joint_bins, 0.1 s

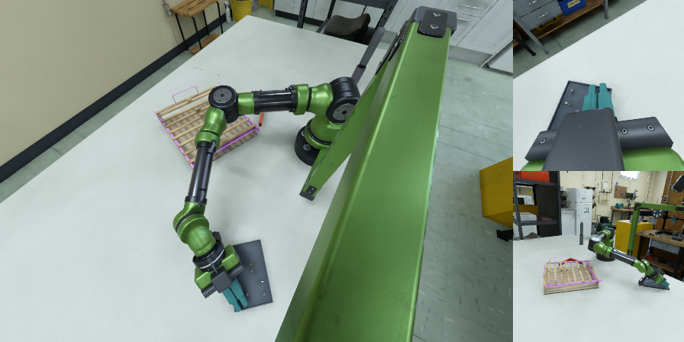R joints -26 91 80 89 -56 50 -76, 9 531 29, -72 38 -58, 46 89 0, 6. Camera 12 444 528, 23 -41 -88, -87 -49 0

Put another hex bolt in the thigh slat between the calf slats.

129 118 127 127 128 132 132 9
